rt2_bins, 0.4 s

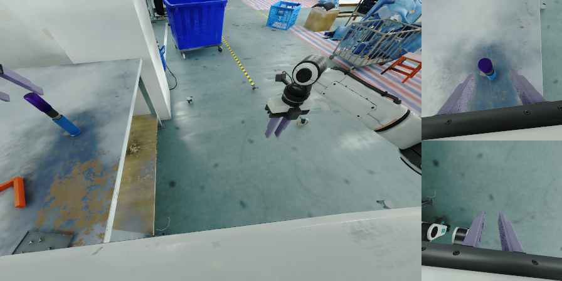R 472 -295 80, 0 0 -100, 3 -100 0, 30. L 597 564 244, 46 14 -87, 28 -96 -1, 80. Base. Head -6 54. Camera 143 -8 524, 59 -6 -81, -10 -99 0

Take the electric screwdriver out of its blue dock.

0 128 128 128 128 128 128 194 130 142 128 125 125 137 96 128 128 128 128 128
